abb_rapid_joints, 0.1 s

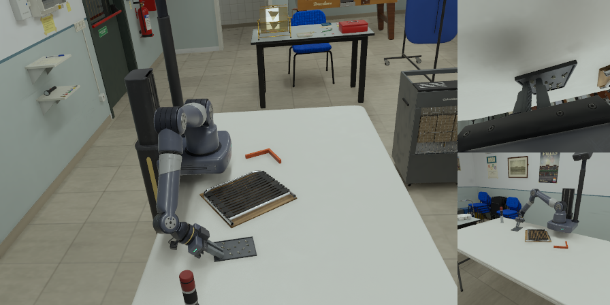R joints 94 76 61 48 67 -134, 176 -520 19, 69 14 -71, -20 98 0, 11. Torso joints 531. Base. Camera 399 -1564 986, -13 87 -48, 99 9 -10
MoveAbsJ [94.1,75.8,61.4,47.9,66.9,-134.4], vmax, fine, tool0;
g_MoveTo 11.3;
Set_torso [530.6];
Set_base [0.0,0.0,0.0];

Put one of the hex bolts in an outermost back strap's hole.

MoveAbsJ [94.0,75.8,61.2,47.9,66.9,-134.4], vmax, fine, tool0;
Set_base [0.0,0.1,0.0];
